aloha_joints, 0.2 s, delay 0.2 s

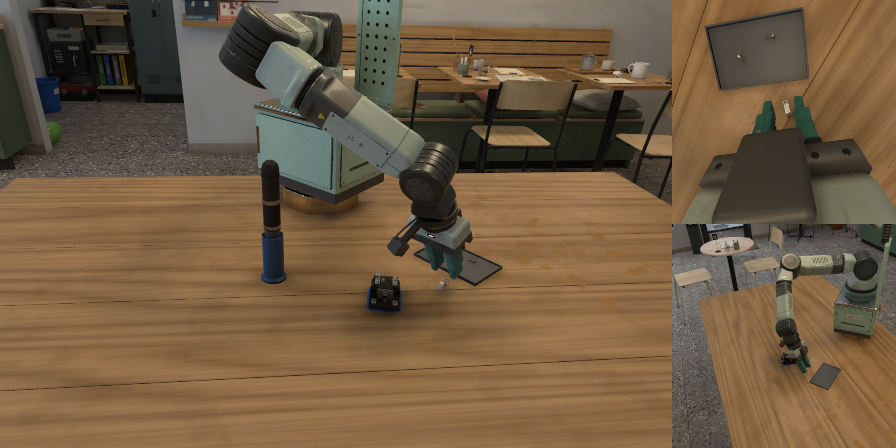R joints -24 83 60 95 -57 49 -75, 142 426 42, -42 5 -91, 10 99 0, 29. Camera 868 743 508, -70 -56 -45, -63 77 3
[-0.415, 1.446, 1.041, 1.658, -0.991, 0.859, -1.316, 0.31]

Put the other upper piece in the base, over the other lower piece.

[-0.459, 1.461, 1.032, 1.612, -1.008, 0.916, -1.407, 0.26]
